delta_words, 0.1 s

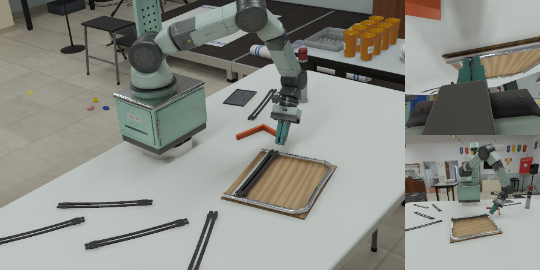R 197 959 1699, -29 80 -52, 87 -1 -49, 6. Camera 1006, -4 47 88, 100 8 0

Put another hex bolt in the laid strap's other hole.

R down 4 near 2 tipaway 0 close 3
